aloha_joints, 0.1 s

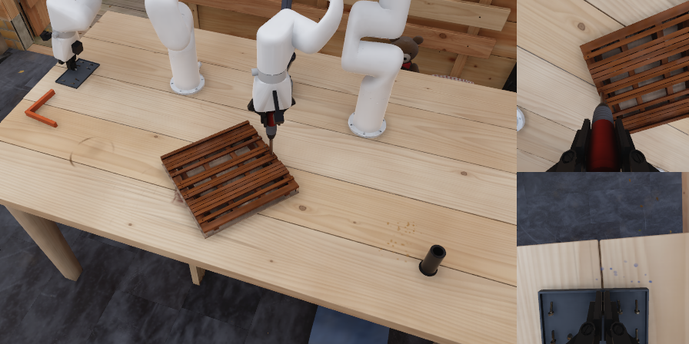R joints -69 14 -12 143 0 12 -165, 123 -774 31, -1 -20 -98, -100 8 0, 2. L joints -6 -27 46 139 21 62 55, 324 75 204, 1 1 -100, 48 -88 0, 32. Camera 1209 348 1122, -59 -21 -78, -32 95 -1
[-0.113, -0.477, 0.810, 2.424, 0.372, 1.084, 0.963, 0.36, -1.201, 0.237, -0.207, 2.502, -0.002, 0.211, -2.882, 0.02]

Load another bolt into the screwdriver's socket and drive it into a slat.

[-0.108, -0.483, 0.810, 2.442, 0.380, 1.064, 0.958, 0.00, -1.185, 0.197, -0.222, 2.500, -0.023, 0.255, -2.862, 0.00]
